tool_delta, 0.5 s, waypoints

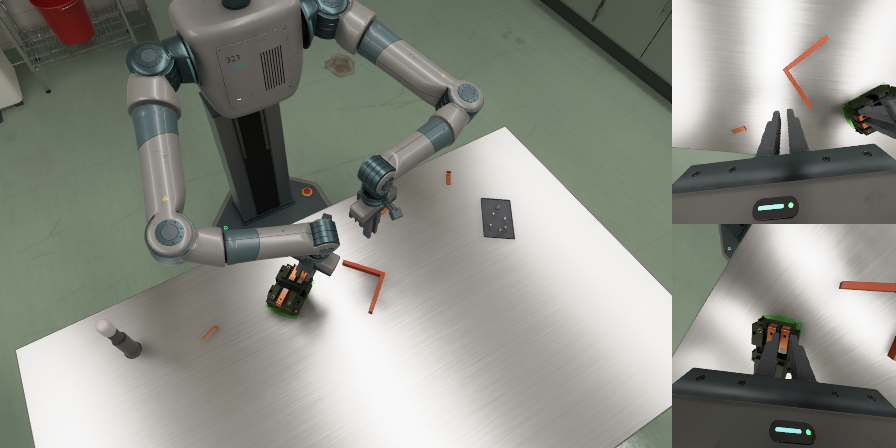R -88 1219 577, -23 97 8, 89 25 -39, 19. L 99 1142 675, 1 100 0, -73 0 -68, 13. Base. Camera 1293, 0 85 52, 100 0 0

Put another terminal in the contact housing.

R500499496 L500500500 B500500500
